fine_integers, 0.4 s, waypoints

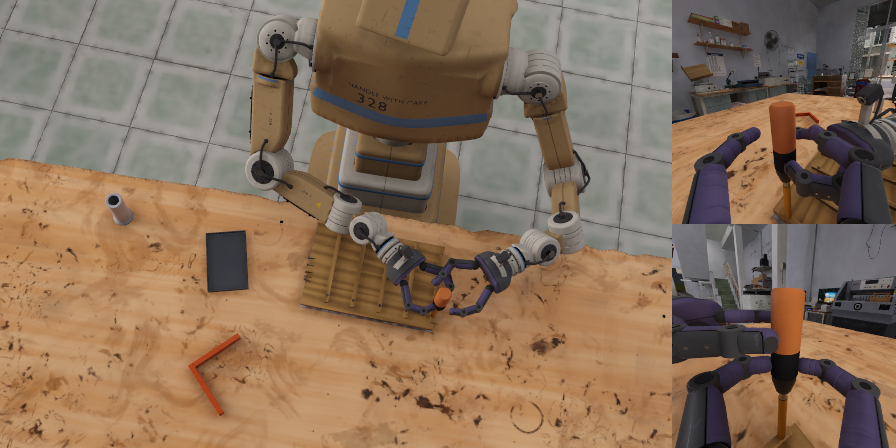R 514 156 147, 63 78 0, 78 -63 -2, 23, tips 0 -19 130, 0 20 130. L 504 158 186, 60 -80 0, -80 -60 0, 55, tips 0 36 146, 0 -35 147. Base. Camera 995 -35 1742, -37 -4 -93, -16 99 2
51430,15560,14685,-16954,-7905,-16786,2300,0,-1918,12956,0,2042,12988,50421,15832,18568,16660,-8323,16684,5506,0,3619,14588,0,-3547,14684,0,0,0

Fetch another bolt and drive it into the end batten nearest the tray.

52769,14549,14609,-17158,-6626,-15783,845,0,-618,12256,0,-158,11588,47737,19337,18752,16650,-8321,16685,5550,0,3633,14587,0,-3585,14688,8,7,0
